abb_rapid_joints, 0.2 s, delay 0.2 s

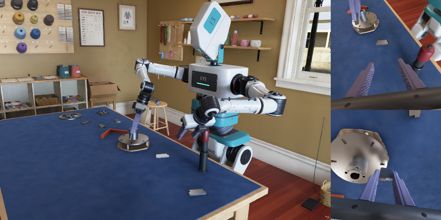R joints 104 35 -113 107 -103 70 -65, 512 -161 117, 31 -7 -95, 63 77 15, 33. L joints 83 58 -80 78 131 -89 -85, 470 241 207, -19 -68 -71, -97 26 0, 62. Torso joints 331. Base. Camera 1215 1081 622, -58 -78 -26, -81 59 3
T_ROB_R: MoveAbsJ [103.9,35.0,-113.2,107.0,-102.7,70.5,-64.6], vmax, fine, tool0;
T_ROB_R: g_MoveTo 32.6;
T_ROB_L: MoveAbsJ [82.9,58.4,-80.2,77.5,130.6,-89.5,-85.3], vmax, fine, tool0;
T_ROB_L: g_MoveTo 62.4;
Set_torso [331.0];
Set_base [0.0,0.0,0.0];

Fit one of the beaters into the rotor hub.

T_ROB_R: MoveAbsJ [102.7,34.6,-113.7,106.5,-103.9,69.7,-64.2], vmax, fine, tool0;
T_ROB_R: g_MoveTo 23.0;
